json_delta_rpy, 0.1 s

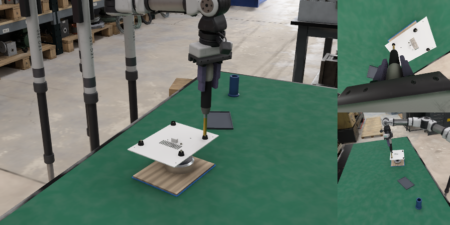R 730 -407 264, -6 3 -100, -50 -86 0, 34. Base. Camera 1157 -1436 670, -43 81 -40, 88 47 -1

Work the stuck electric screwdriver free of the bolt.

{"arm": {"position": {"x": 0.1, "y": -0.2, "z": -1.5}, "grip": 0.00}}
